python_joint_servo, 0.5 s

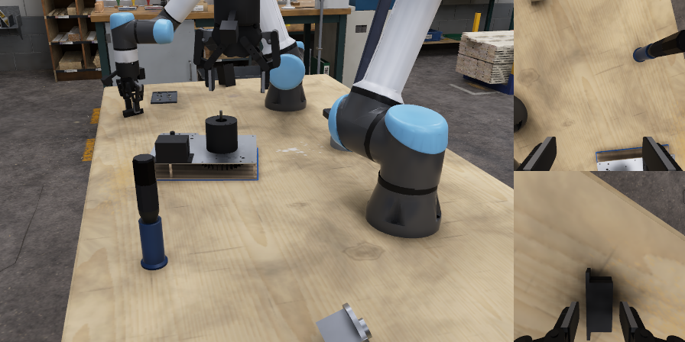R joints -17 21 115 136 90 -49, 597 -447 35, -1 0 -100, 52 -85 -1, 43. L joints -18 -25 116 91 90 52, 399 390 301, 1 1 -100, 94 -34 1, 84. Camera 562 1199 510, -22 -88 -41, -97 24 0
right.servo_j([-0.305, 0.369, 2.014, 2.381, 1.567, -0.856])
right.gripper.move(0.043)
left.servo_j([-0.312, -0.435, 2.025, 1.592, 1.571, 0.912])
left.gripper.move(0.084)

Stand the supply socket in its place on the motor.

right.servo_j([-0.305, 0.370, 2.015, 2.385, 1.567, -0.856])
right.gripper.move(0.003)
left.servo_j([-0.313, -0.436, 2.025, 1.592, 1.569, 0.911])
